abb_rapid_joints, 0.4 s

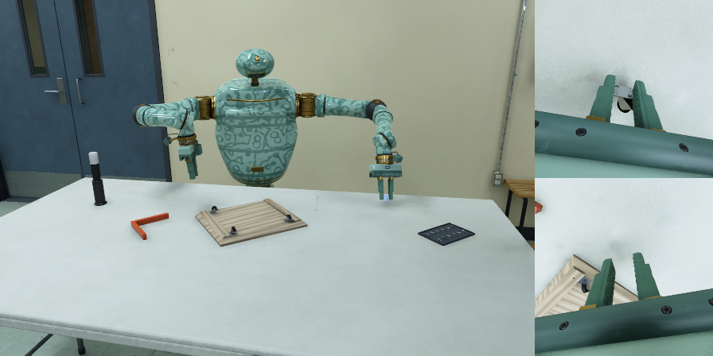R joints 107 49 -89 98 -118 108 113, 545 -239 128, -3 9 -100, -99 14 4, 24. L joints 102 71 -102 86 -111 61 3, 597 479 37, 39 -3 -92, 2 -100 4, 23. Torso joints 200. Base. Camera 2025 8 578, -95 2 -30, 3 100 -2
T_ROB_R: MoveAbsJ [106.8,48.6,-89.4,97.6,-118.5,108.5,112.5], vmax, fine, tool0;
T_ROB_R: g_MoveTo 24.0;
T_ROB_L: MoveAbsJ [101.8,71.0,-102.3,85.8,-111.4,61.1,2.6], vmax, fine, tool0;
T_ROB_L: g_MoveTo 22.7;
Set_torso [200.5];
Set_base [0.0,0.0,0.0];

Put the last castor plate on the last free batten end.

T_ROB_R: MoveAbsJ [99.8,40.3,-79.0,90.5,-108.0,104.0,123.8], vmax, fine, tool0;
T_ROB_R: g_MoveTo 24.2;
T_ROB_L: MoveAbsJ [104.8,72.7,-97.2,95.5,-110.6,69.1,27.4], vmax, fine, tool0;
T_ROB_L: g_MoveTo 0.0;
Set_base [-0.1,-0.2,0.0];
